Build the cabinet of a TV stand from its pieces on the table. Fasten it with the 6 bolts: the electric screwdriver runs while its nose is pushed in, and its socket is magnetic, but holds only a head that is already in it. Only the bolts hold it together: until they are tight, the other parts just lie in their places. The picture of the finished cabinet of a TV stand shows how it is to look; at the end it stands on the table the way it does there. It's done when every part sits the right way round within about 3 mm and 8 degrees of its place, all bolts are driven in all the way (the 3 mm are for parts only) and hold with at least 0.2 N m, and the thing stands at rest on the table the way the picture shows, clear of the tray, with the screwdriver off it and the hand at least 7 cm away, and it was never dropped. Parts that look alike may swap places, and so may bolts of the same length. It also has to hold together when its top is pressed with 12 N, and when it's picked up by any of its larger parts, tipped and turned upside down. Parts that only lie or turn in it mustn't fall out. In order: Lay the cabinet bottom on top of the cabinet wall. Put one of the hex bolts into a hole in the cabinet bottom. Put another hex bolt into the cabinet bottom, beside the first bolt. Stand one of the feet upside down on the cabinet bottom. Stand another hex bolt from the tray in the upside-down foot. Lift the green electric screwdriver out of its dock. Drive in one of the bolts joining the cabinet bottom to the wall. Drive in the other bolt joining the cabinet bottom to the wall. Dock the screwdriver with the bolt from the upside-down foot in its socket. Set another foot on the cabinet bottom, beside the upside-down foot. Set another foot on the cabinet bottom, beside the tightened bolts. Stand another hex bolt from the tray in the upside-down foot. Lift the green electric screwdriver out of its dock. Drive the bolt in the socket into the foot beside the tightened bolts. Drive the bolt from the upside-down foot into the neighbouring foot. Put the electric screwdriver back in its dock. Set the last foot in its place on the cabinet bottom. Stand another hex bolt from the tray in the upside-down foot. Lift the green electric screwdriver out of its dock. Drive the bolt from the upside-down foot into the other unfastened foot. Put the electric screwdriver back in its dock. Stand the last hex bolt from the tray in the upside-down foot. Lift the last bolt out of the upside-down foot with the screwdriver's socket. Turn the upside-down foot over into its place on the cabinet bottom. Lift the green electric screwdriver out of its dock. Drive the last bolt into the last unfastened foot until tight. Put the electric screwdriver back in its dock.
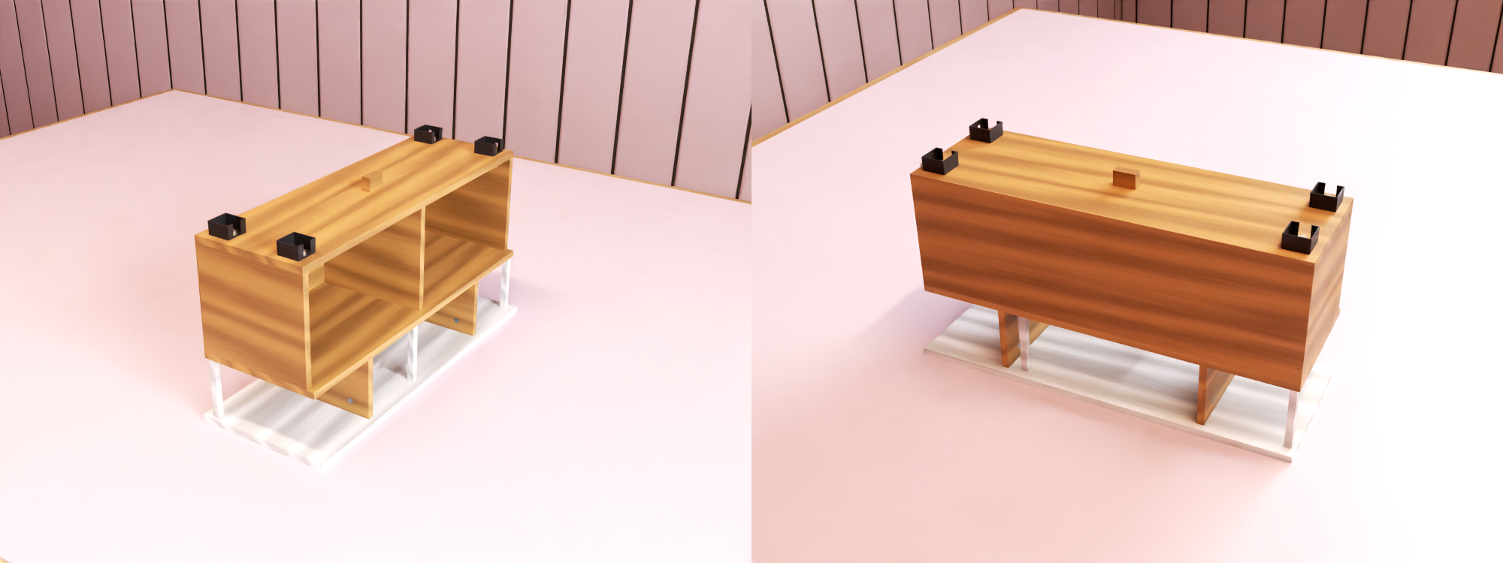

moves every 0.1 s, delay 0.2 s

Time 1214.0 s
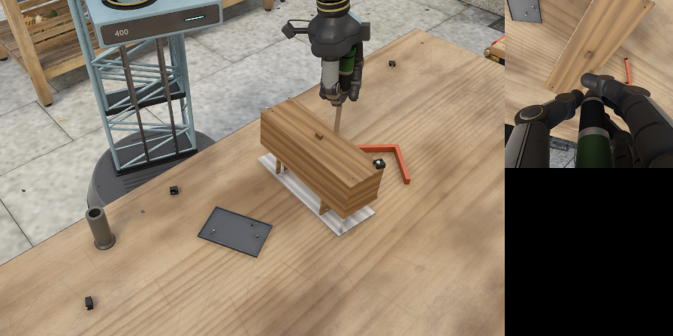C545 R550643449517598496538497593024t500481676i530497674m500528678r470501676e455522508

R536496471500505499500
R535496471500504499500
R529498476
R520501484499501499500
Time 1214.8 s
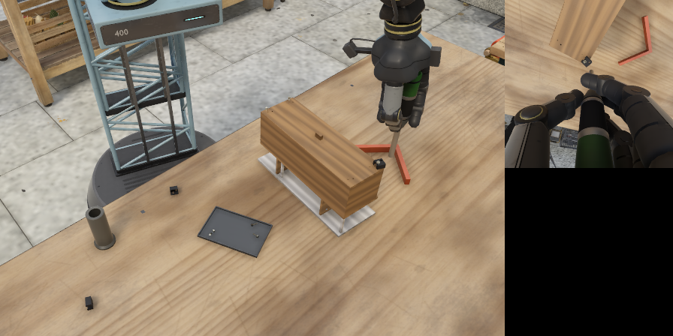C545 R572643430517599496545496589024t500481676i530497674m500528678r470501676e471538496

hold
hold
hold
hold
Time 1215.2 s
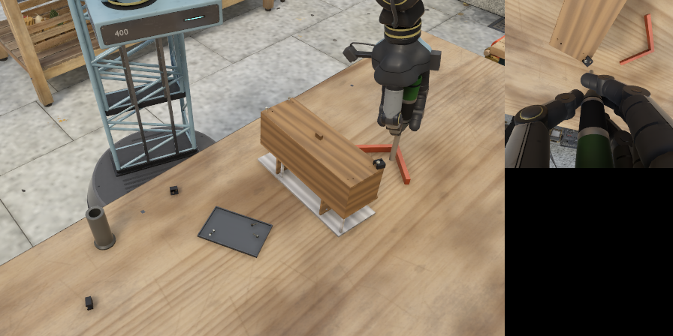C545 R572645430517598495545497589024t500481676i530497674m500528678r470501676e471539496

hold
hold
hold
hold
Rm500480493r500499500
hold
hold
hold
Rr500498499
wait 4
Rt500516494
hold
hold
hold
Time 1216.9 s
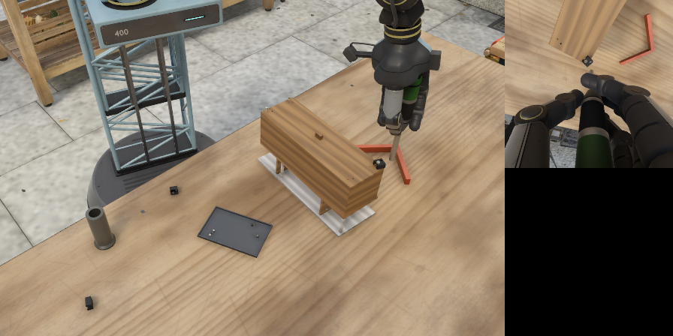C545 R572645430517598495545497589024t500481676i530497674m500528678r470501677e471539496

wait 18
Rr500499500
hold
hold
Rr500498499
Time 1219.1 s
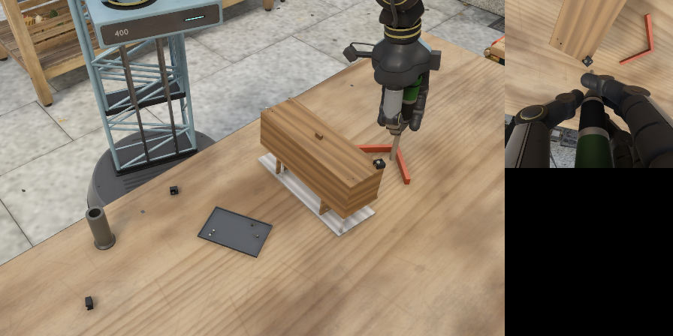C545 R572645430517598495545497589024t500481676i530497674m500528678r470501677e471539496

hold
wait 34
R500499501
R500501501499500501500
R500502501498500502500
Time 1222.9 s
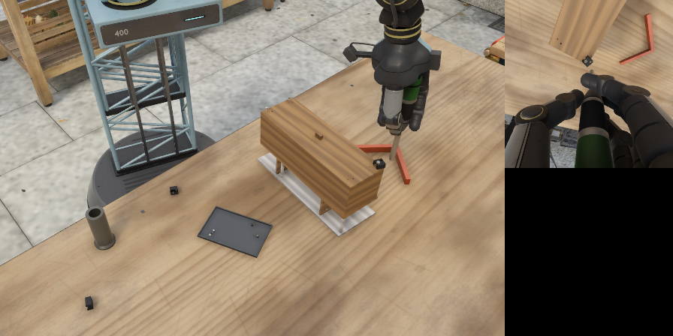C545 R572645430517598495545497589024t500481676i530497674m500528678r470501677e471539496

R500503502498500502500
R500503502498500502500
R500504501
R501504501
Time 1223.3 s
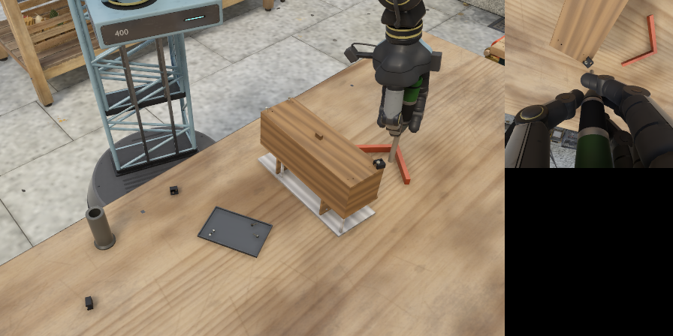C545 R572646430514599492545500589024t500481676i530497674m500528678r470501677e473539497

R499504500
R498503500
R498502501
R498501501
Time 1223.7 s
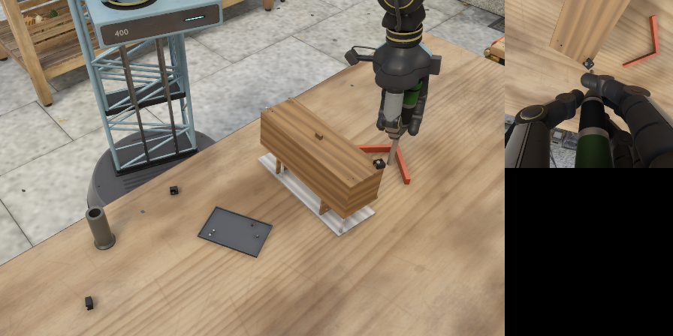C545 R572648431514599492545501589024t500481676i530497674m500528678r470501677e473539497

R498500501
R498499500
Rm500480494
R499498501
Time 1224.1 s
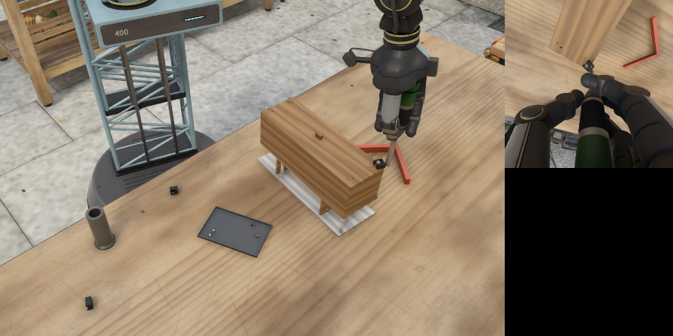C545 R572649431514599492545501589024t500481676i530497674m500528678r470501677e473539497

hold
R498498501
hold
R498499500
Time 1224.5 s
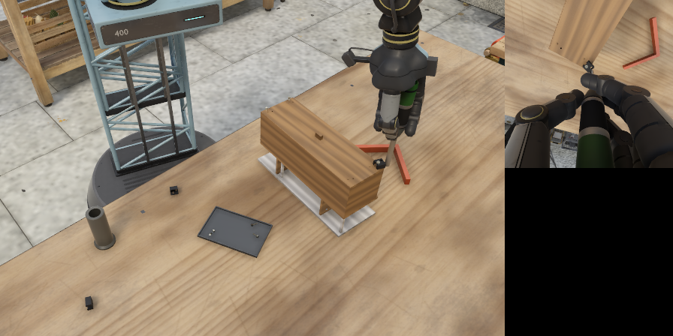C545 R571649431514599492545501589024t500481676i530497674m500528678r470501677e473539497

hold
R498498501
hold
hold
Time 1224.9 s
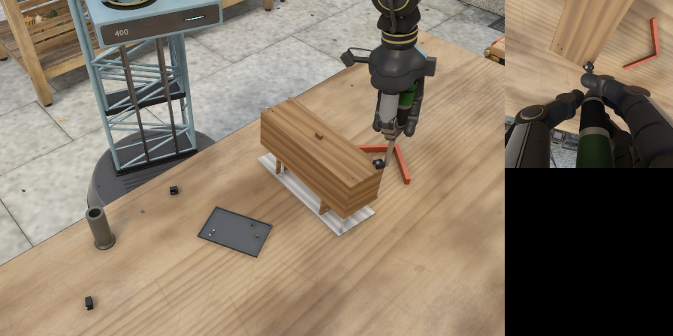C545 R571649431514599492545501589024t500481676i530497674m500528678r470501677e472538497

R499499500
hold
hold
hold
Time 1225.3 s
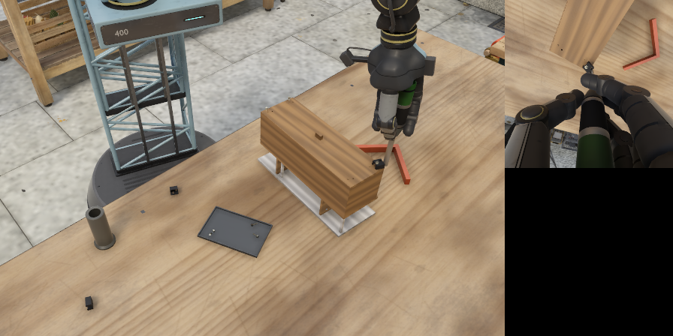C545 R570649431514599492545501589024t500481676i530497674m500528678r470501677e472538498

R500499500
hold
hold
hold
hold
hold
hold
hold
hold
hold
hold
hold
hold
hold
hold
hold
hold
hold
hold
hold
hold
hold
hold
Rm500479493
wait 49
R501498500
R502498500
R503499497
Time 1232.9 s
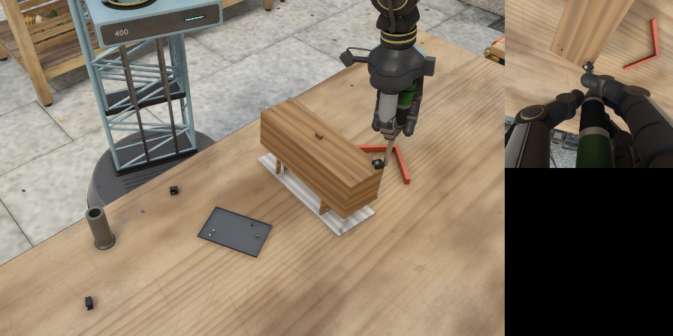C545 R571649431514599492545501589024t500481676i530497674m500528678r470501677e472538498

R502499495
R501499493
R500499493
R499499493
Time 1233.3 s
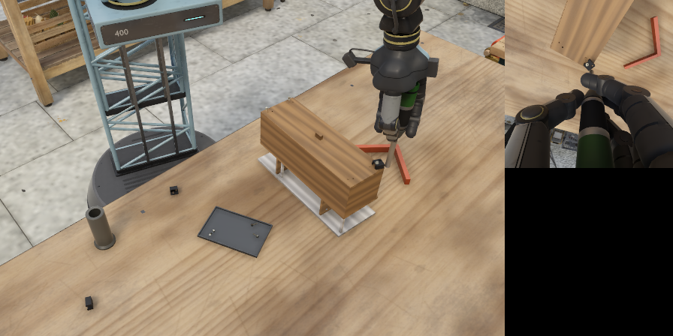C545 R572649430514599492545501589024t500481676i530497674m500528678r470501677e473539497

R497499494
R494499495
R492499497
R492498498
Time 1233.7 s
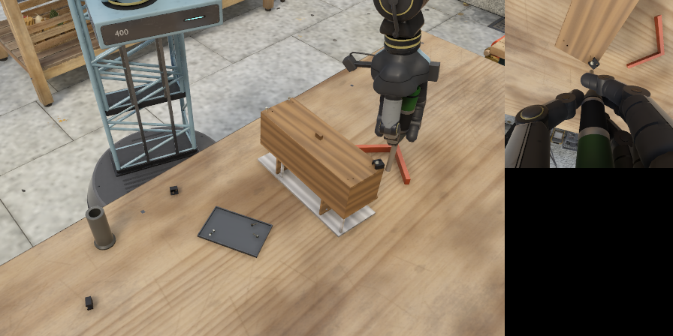C545 R571649427514599492545501589024t500481676i530497674m500528678r470501677e473541495

R493498499
R495499500
R496499501
R498499502
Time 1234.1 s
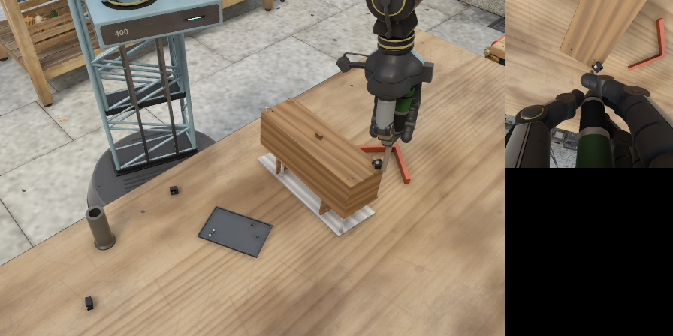C545 R568649426514599492545501589024t500481676i530497674m500528678r470501677e471539495

R499498502
R499498502
hold
R499498502
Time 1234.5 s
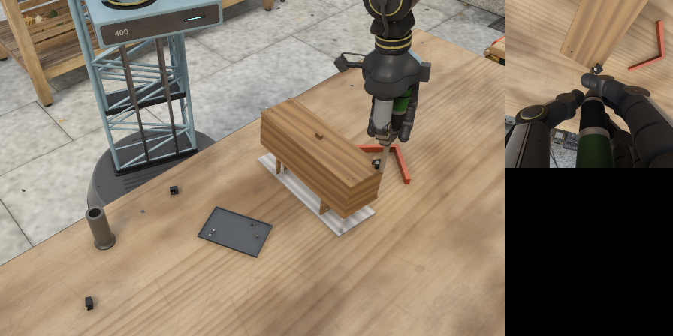C545 R567649427514599492545501589024t500481676i530497674m500528678r470501677e470539496

hold
R499499502
hold
hold
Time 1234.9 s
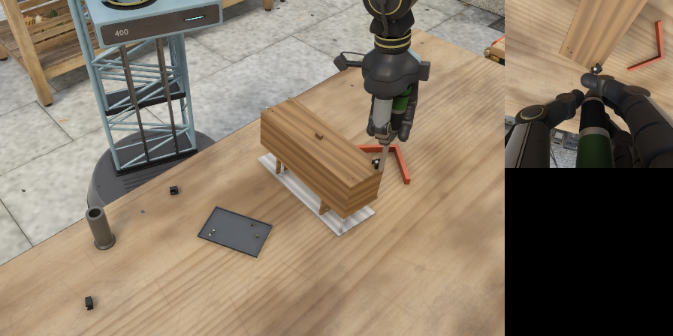C545 R567649427514599492545501589024t500481676i530497674m500528678r470501677e470538496

hold
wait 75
R501498499
R503498498
R505499499
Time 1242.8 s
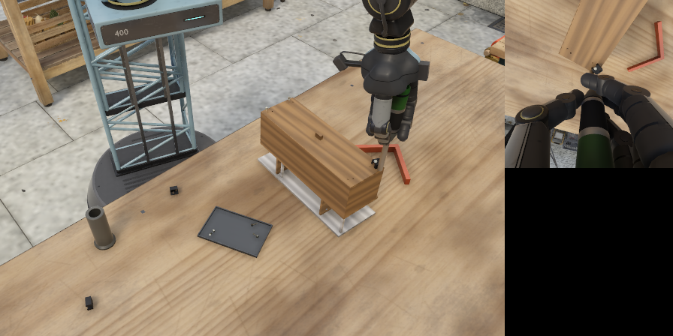C545 R567649427514599492545501589024t500481676i530497674m500528678r470501677e470538496

R506500500
R507499501
R507499503
R506499505
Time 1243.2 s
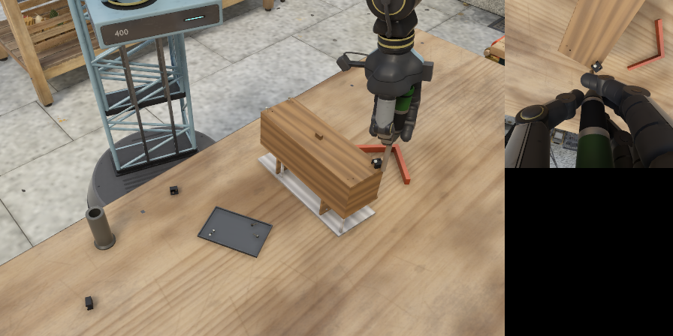C545 R569649427514599492545501589024t500481676i530497674m500528678r470501677e472540496

R504499507
R502498507
R499499508
R498499508
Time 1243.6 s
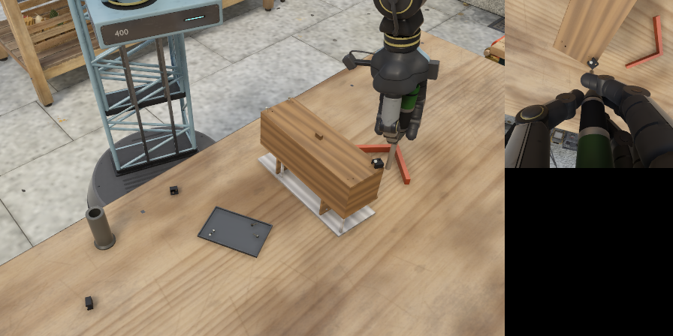C545 R572649429514599492545501589024t500481676i530497674m500528678r470501677e473540497

R497498507
R497497505
R497498503
R498498501
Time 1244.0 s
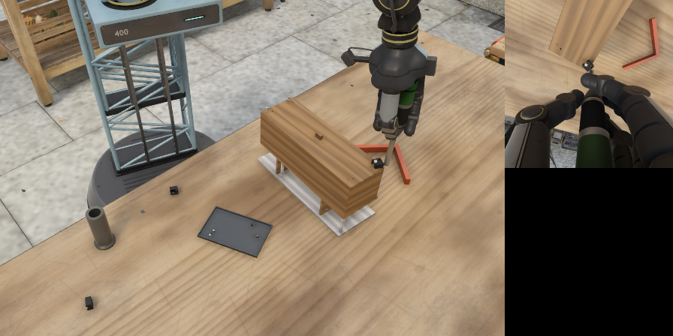C545 R571649432514599492545501589024t500481676i530497674m500528678r470501677e472538498

hold
R498499500
hold
hold
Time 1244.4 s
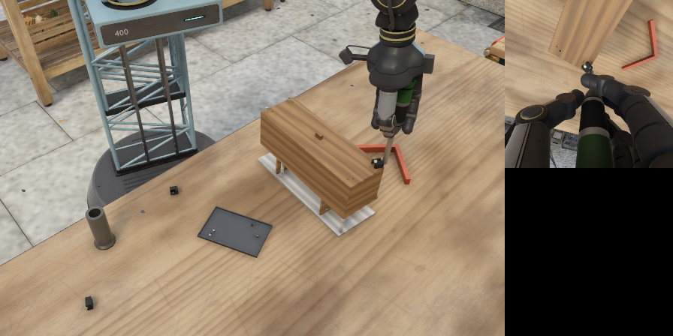C545 R570649432514599492545501589024t500481676i530497674m500528678r470501677e472537498

R499499500
hold
hold
hold
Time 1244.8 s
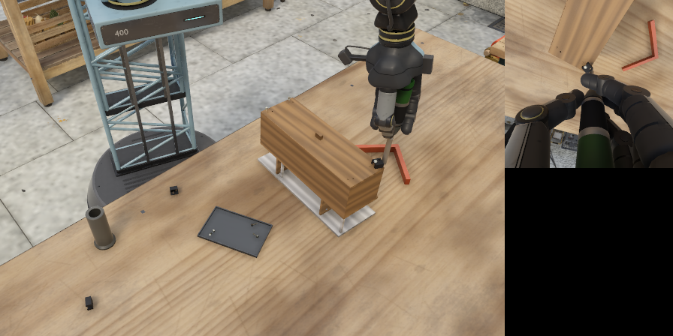C545 R570649432514599492545501589024t500481676i530497674m500528678r470501677e471537498

hold
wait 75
R499499500
hold
R499498499
